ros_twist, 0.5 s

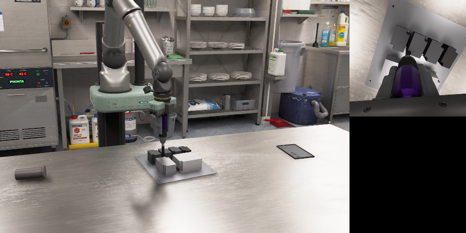R 505 103 149, -3 3 -100, -53 85 4, 31. Base. Camera 1755 -285 595, -90 31 -29, 32 95 2

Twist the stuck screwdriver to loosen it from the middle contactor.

twist: {linear: {x: -0.001, y: 0.001, z: 0.000}, angular: {x: 0.00, y: 0.00, z: 0.00}}
gripper: {position: 0.021}
cmd_vel: {linear: {x: 0.000, y: 0.000}, angular: {z: 0.000}}
